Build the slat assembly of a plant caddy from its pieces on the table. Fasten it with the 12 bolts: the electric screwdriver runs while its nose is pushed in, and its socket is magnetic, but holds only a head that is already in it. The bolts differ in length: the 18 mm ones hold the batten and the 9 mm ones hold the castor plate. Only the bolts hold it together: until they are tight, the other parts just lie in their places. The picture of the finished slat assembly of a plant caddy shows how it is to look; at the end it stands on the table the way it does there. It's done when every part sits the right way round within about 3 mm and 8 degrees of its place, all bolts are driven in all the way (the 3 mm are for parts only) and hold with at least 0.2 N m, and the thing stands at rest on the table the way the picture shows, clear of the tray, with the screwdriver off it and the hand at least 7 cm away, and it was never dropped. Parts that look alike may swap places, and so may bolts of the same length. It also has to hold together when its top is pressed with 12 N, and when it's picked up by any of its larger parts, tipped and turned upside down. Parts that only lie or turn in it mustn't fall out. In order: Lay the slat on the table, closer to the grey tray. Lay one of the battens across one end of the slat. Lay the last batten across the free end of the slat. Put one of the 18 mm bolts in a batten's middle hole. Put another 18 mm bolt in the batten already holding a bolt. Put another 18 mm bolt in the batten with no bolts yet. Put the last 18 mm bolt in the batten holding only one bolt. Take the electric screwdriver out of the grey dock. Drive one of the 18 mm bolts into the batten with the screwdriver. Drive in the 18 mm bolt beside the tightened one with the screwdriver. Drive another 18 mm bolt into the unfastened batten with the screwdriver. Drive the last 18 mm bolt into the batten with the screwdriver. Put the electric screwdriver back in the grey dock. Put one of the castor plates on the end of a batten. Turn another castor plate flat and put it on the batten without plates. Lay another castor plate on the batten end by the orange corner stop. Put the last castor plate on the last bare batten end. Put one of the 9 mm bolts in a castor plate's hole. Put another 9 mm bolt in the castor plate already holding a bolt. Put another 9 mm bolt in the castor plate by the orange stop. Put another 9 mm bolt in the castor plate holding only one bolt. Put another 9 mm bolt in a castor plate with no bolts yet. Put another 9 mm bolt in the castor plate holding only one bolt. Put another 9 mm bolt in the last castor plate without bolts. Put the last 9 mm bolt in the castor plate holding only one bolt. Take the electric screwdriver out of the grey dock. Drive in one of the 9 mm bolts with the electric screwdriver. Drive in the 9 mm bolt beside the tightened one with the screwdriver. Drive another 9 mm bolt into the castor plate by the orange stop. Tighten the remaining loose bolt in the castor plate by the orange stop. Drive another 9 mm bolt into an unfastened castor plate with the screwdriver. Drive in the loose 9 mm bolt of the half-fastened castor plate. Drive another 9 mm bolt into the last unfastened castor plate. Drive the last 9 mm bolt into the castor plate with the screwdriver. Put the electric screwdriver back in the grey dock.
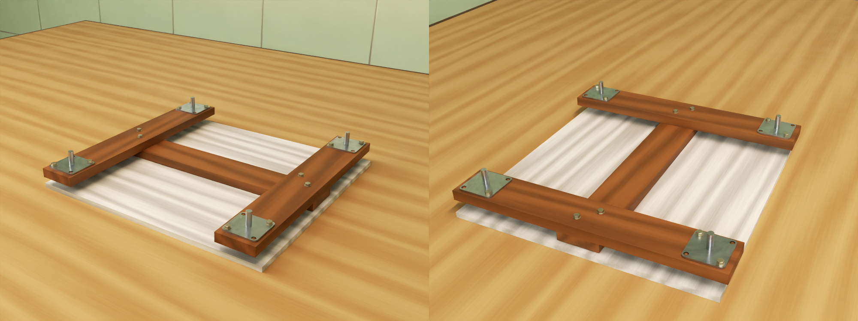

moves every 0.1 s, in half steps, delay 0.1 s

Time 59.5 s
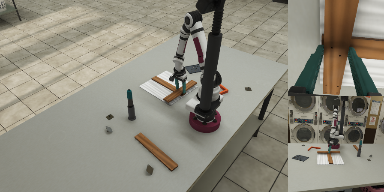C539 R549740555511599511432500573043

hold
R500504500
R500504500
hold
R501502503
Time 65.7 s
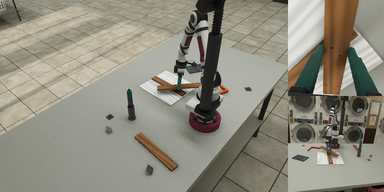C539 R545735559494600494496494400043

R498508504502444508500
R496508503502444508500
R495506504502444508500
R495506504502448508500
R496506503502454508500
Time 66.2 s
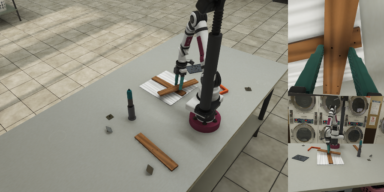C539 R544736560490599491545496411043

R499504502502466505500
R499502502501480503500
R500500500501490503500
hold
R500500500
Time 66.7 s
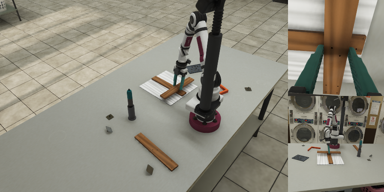C539 R544738561488599489567500426043

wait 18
R500500500500498500500
hold
hold
hold
hold
hold
hold
hold
hold
hold
hold
hold
hold
hold
hold
R502500496
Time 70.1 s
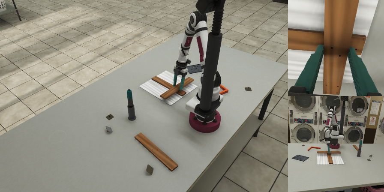C539 R544738561488599489568500427043

R507502492
R515504485
R520506479
R524510477498500499500
R523514478
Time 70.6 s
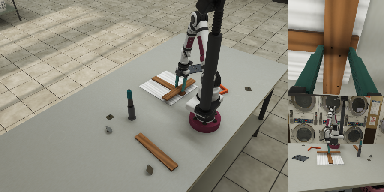C539 R547739557488599489568501427043

R516512484
R507506490
R505504496
R501504498
R500504500
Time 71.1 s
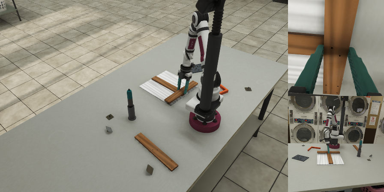C539 R550741554488599489568500427043

hold
hold
R500502500
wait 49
R500502500500500500518
hold
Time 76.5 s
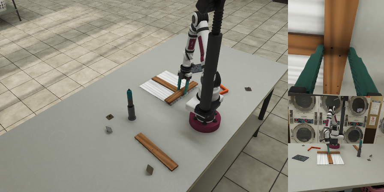C539 R550741554488599489568500427043

hold
hold
R501498498
R501494498
R501486498
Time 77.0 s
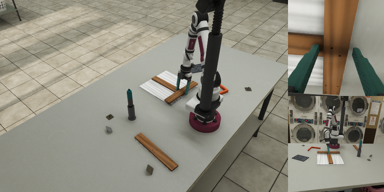C539 R550741554488599489568500427061

R500476500
R494474499500498500500
R480482496501492498500
R461488488501484498500
R436488479501476498500
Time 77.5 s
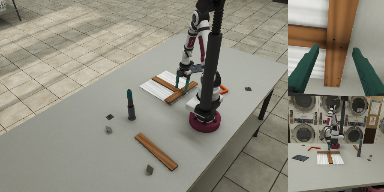C539 R547736553489599489570500429061

R417486469501470498500
R408488459501466498500
R408488452502464501500
R413488446502464501500
R418490437502464501500
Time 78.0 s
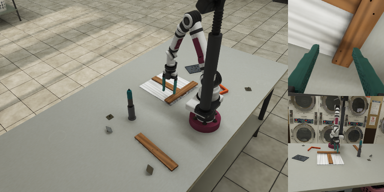C539 R526733544495599489587499451061

R425492429502466501500
R427494424502466501500
R431494422499466502500
R437496416499468502500
R442498409501468503500
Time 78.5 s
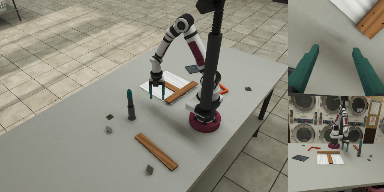C539 R508732526500600491598498480061

R448502403502468501500
R455502403499468502500
R462504402499468502500
R470504400501470503500
R478506397501470503500
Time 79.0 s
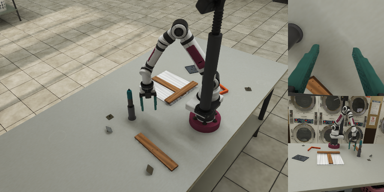C539 R496732502503600495600498508061

R486508397499468502500
R493510396499468502500
R499510393499470502500
R506510392499470502500
R513512393499470502500
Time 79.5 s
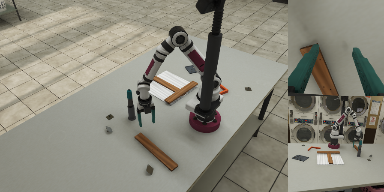C539 R494734475502600498594498534061

R519514394499470502500
R526516398498470504500
R531516405498470504500
R531512417497474501500
R525508436497482501500
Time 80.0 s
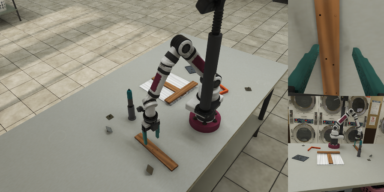C539 R500738450500600501582499558061

R517506461498490499500
R506504481498494499500
R502500492
hold
hold
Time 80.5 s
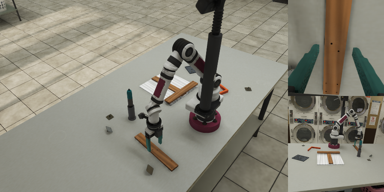C539 R502739443500600500577500564061

hold
hold
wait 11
R500502500
R500506500
R501514498
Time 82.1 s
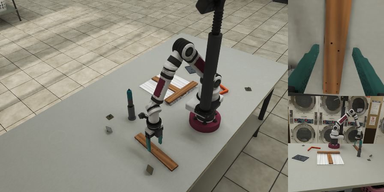C539 R502739443500600500577500564061

R502524496500498500500
R504528497
R503526499
R501518498
R500510500
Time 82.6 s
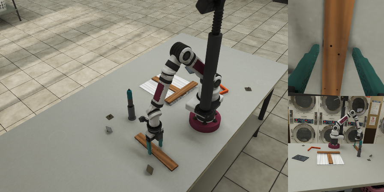C539 R503744442500600500577500564061

R500506500
hold
hold
R500498500500500500460
R500500500500500500460
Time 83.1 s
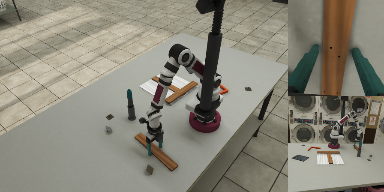C539 R503746442500600500577500564061

R500500500500500500460
R500500500500500500460
R500500500500500500490
R500500500500500500490
R500500500500500500490
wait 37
R500494500
R498488504
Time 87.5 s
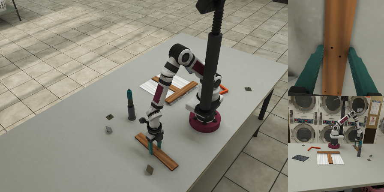C539 R503746442500600500577500564043

R497480519500504500500
R494472536500510500500
R492470564500516500500
R492474587500522500500
R495476602502526501500
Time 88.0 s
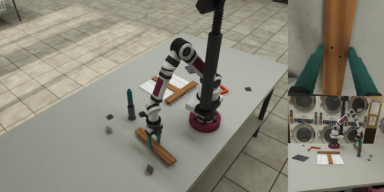C539 R502740449500600499580500559043

R499478606504530500500
R501482612503532499500
R500486614503534499500
R502490615504538500500
R501494612505540498500
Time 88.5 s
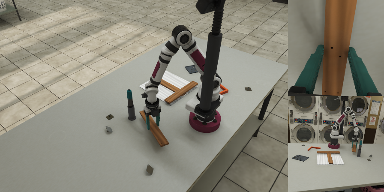C539 R501735476500600498593501536043

R501494612504540497500
R499494611503540499500
R502494613504540500500
R504496614504540500500
R505496612504538500500
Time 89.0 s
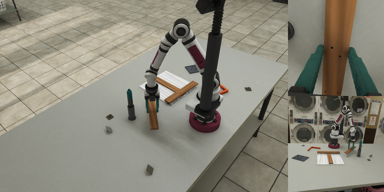C539 R502734504500600498600500501043

R508498611504538497500
R507502613504536497500
R508504616503536499500
R508504616504534500500
R509502618504532500500
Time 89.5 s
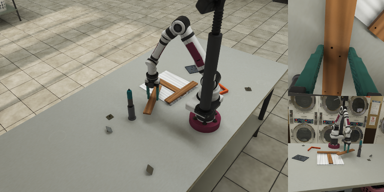C539 R503734533500600498595500469043

R509502617503530499500
R511504613503530499500
R516506613504528497500
R520508611503528499500
R524508611503526499500
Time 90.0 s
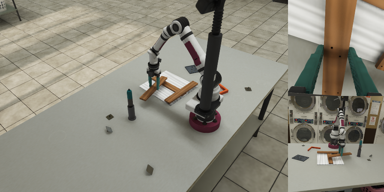C539 R506735562500600498583499445043

R530510608504526500500
R533510598504522500500
R532510583503518499500
R523508558503514499500
R514504533
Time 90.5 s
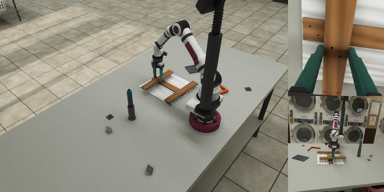C539 R514737587500600499570499429043

R506502515
hold
hold
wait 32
R499500502
R497500505
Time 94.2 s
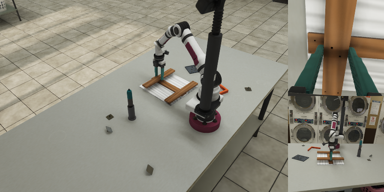C539 R516738591500600500568500427043

R491502509
R484506516
R479508523
R477512526
R480512524
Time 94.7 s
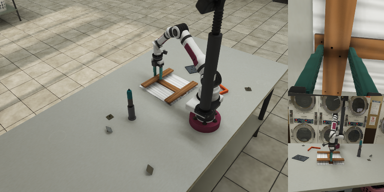C539 R513739594500600499568499427043

R488508514
R494504506
R496504503
R499504502
R500504500
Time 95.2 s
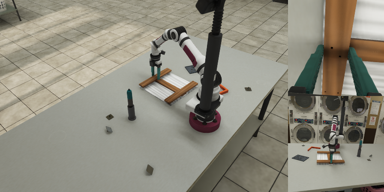C539 R510741598500600500568500427043

hold
R502502501
R502502501
R504502502
hold
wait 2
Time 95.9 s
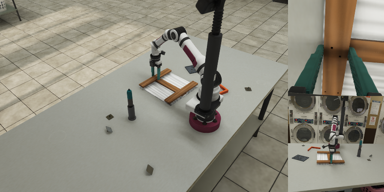C539 R510742598499600500568500427043

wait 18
R502500501
R504498502
R504490502500502500500
R502480501
R501476498500510500500
R501480498500522500500
R502488496498536499500
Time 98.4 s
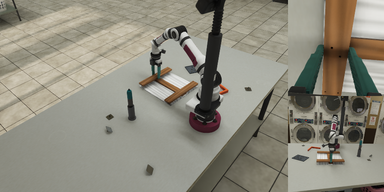C539 R510738598499600500566500425043

R502494496498546499500
R502498496500552500500
R503500495500556500500
R503500495500556500500
R505500496500556500500
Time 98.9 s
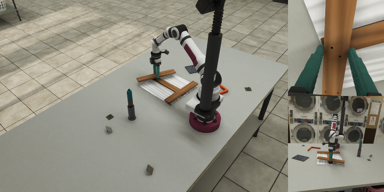C539 R511737597499600500530500405043

R505500496500556500500
R505500496500556500500
R502498496500556500500
R504498497498556499500
R505500496498556499500
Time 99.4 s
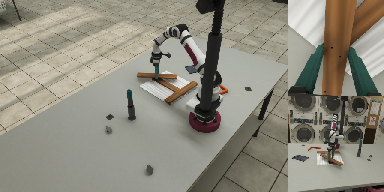C539 R512737596499600500480500402043

R505500496500556500500
R502500496500556500500
R502500496500556500500
R502500496500556500500
R503500495500556500500
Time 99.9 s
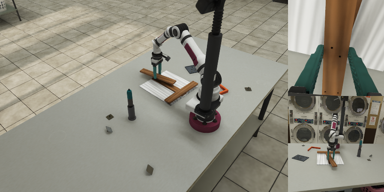C539 R513737595500600500435500424043

R503500495500556500500
R505500496500556500500
R504500497500556500500
R503500495500556500500
R503502495500558500500
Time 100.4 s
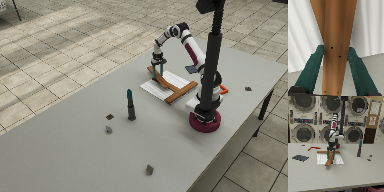C539 R513737594500600500406500466043

R504502497500556500500
R504500497500556500500
R503500495500556500500
R503500495500556500500
R505502496500556500500
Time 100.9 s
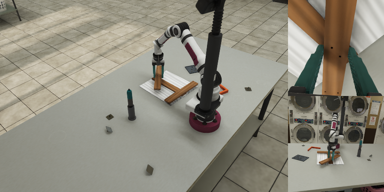C539 R514738593500600501401500516043

R505502496500556500500
R502502496500556500500
R502500496500552500500
R504500497500546500500
R503500499499532502500
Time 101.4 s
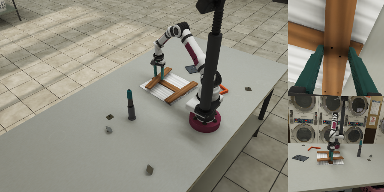C539 R515738592501600500421500561043

R503500499500518500500
R500500500500508500500
hold
R500500500
hold
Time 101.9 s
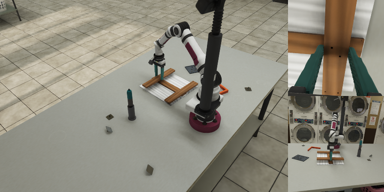C539 R516738592500600500432500573043

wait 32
R499500502
R495500504
R490502510
R483504518
R480508524
R480512524503502499500
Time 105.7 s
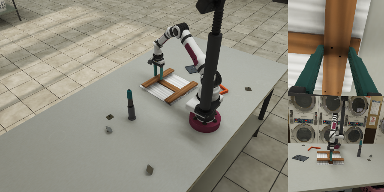C539 R514739594500600500432500573043

R483512518
R489508512
R496506507
hold
R499504502
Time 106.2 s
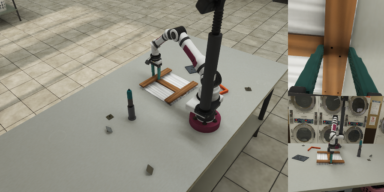C539 R510741598501600501433500574043

R502504501
R502504501
hold
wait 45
R500504500500500500518
hold
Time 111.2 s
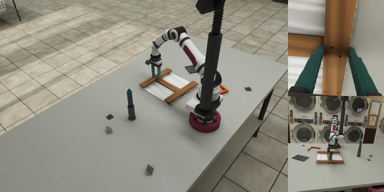C539 R511742599500600501433500574043

hold
hold
R500500500
R500496500
R502490501
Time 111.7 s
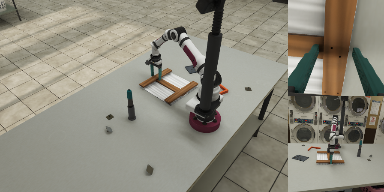C539 R511742599501600501433500574061

R511474506
R526458512
R548450521
R570452531
R585454537498502499500
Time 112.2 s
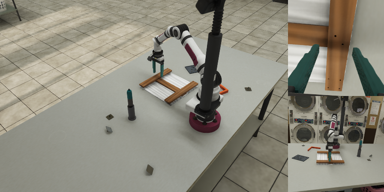C539 R516734601500600501433499574061

R591454538498502499518
R595454538
R596456536499502497500
R599462536499504497500
R601466537
